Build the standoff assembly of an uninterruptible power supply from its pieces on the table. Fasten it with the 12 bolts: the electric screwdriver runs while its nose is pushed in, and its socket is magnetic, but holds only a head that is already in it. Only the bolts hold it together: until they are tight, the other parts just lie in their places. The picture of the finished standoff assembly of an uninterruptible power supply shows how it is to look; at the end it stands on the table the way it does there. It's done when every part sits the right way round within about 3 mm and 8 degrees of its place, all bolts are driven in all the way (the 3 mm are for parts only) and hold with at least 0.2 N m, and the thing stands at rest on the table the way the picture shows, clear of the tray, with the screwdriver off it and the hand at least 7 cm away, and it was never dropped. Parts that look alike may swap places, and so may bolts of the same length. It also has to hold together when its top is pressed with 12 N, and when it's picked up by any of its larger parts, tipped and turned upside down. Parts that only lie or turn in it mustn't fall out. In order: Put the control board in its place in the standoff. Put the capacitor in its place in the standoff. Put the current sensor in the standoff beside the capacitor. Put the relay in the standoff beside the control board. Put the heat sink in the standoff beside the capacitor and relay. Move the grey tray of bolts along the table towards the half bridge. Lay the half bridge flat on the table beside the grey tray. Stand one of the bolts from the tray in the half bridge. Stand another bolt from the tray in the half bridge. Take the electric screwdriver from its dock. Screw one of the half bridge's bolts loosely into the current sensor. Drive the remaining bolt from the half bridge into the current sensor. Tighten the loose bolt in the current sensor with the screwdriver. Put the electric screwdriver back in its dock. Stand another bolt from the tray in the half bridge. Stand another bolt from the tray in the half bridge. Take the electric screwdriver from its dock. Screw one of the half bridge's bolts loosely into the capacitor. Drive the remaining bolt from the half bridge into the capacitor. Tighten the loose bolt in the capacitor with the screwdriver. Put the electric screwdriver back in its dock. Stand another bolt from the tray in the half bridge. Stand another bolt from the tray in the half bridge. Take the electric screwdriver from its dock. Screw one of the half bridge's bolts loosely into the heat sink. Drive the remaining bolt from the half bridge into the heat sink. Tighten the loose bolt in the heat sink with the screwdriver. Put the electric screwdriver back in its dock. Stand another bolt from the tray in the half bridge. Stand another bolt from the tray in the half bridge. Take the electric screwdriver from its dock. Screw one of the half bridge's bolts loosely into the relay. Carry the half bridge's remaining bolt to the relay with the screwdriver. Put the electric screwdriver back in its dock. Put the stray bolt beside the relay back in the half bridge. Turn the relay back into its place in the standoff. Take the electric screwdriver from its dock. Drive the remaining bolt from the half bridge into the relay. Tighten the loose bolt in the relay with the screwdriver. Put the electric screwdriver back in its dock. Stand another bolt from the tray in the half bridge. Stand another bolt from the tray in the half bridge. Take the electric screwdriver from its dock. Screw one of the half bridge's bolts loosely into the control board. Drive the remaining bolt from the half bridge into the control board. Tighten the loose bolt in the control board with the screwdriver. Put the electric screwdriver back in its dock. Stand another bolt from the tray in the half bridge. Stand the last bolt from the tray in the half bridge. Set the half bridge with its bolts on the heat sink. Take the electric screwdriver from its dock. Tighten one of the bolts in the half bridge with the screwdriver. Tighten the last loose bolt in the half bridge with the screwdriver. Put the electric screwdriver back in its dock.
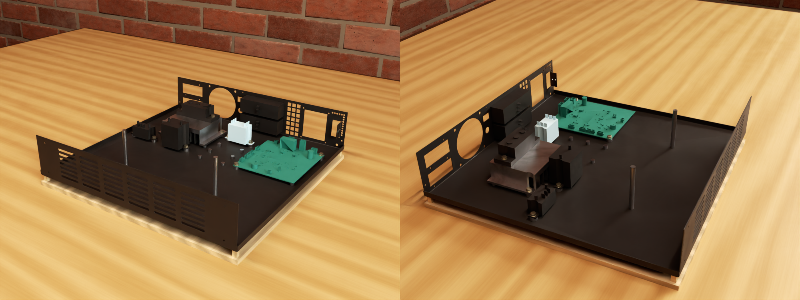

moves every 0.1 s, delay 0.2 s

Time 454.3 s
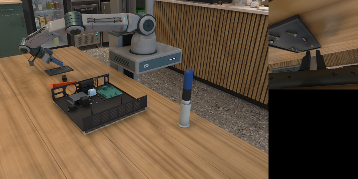C525 R390628609571562535462492592014e426557565

hold
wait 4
R500500500500500500503
R500501500
R500502500500500500493
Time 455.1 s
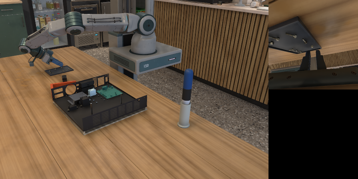C525 R390629609570562535461492592014e426557565

R500504500500499500500
R499506500
R500507500
R500506500
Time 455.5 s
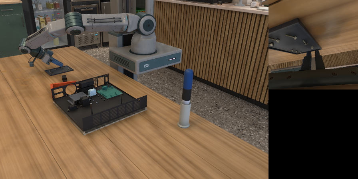C525 R390630609570562535461492592010e426558565

R500505500
hold
R500502500
hold
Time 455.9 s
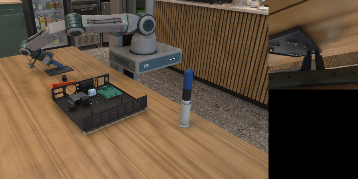C525 R389632609570562535461492592010e426560565

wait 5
R500501500
R500500500
hold
hold
hold
R500500500500500500491
hold
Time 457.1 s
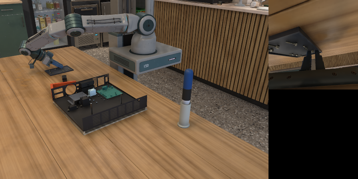C525 R389632609570562535461492592010e426560566

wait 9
R500499500
R500494500
R500489499500499501500
R501485497499496504500
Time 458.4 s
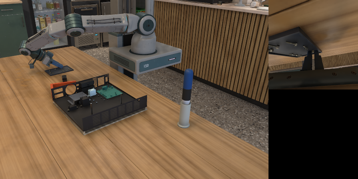C525 R389632609570562535461492592006e426560566

R502485494497491507500
R502490491494485512500
R502497488492481516500e527458460
R503501486490479517500
